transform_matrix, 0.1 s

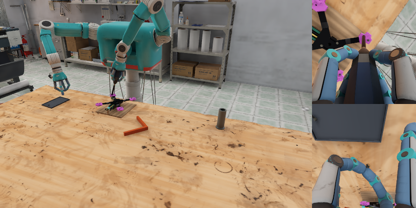R 445 -268 76, 6 22 -97, -64 75 13, 0, tips 0 -5 110, 80 0 120, 0 5 111, -75 0 122. L 329 62 172, -1 -33 -95, -13 -94 32, 27, tips 0 20 122, 20 0 122, 0 -20 122, -20 0 122. Base. Camera 1450 790 635, -83 -34 -44, -38 93 0
right matrix: -0.763 -0.643 0.061 0.445 -0.618 0.755 0.220 -0.268 -0.188 0.131 -0.974 0.076; gripper: 0.000; thumb: 0.000 -0.005 0.110; index: 0.080 0.000 0.120; middle: 0.000 0.005 0.111; ring: -0.075 0.000 0.122
left matrix: 0.991 -0.133 -0.006 0.329 -0.128 -0.937 -0.326 0.062 0.038 0.324 -0.945 0.172; gripper: 0.027; thumb: 0.000 0.020 0.122; index: 0.020 0.000 0.122; middle: 0.000 -0.020 0.122; ring: -0.020 0.000 0.122
base: 0.000 0.000 0.000

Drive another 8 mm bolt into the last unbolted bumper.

right matrix: -0.541 -0.839 0.064 0.443 -0.802 0.537 0.260 -0.259 -0.253 0.089 -0.964 0.081; thumb: 0.000 0.003 0.104; index: 0.084 0.000 0.118; middle: 0.000 -0.008 0.099; ring: -0.076 0.000 0.121
left matrix: 0.991 -0.134 -0.005 0.330 -0.127 -0.927 -0.352 0.066 0.042 0.349 -0.936 0.173; gripper: 0.012; thumb: 0.000 -0.004 0.108; index: -0.015 -0.003 0.097; middle: 0.000 0.017 0.094; ring: 0.015 -0.003 0.096
